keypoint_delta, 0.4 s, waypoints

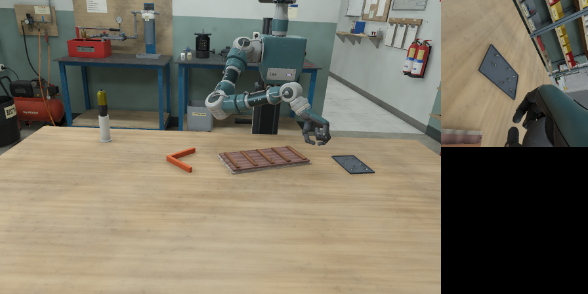R 372 453 1132, -2 91 -42, 99 -3 -11, 0, tips 18 36 106, 18 58 108, 7 43 74, -10 41 66, -21 40 59. Base. Camera 527, 2 38 92, 100 -4 0

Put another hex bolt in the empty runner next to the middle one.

R605521474523523605515522608t500500500i500500500m500500499r500500500l500500500 B500500500
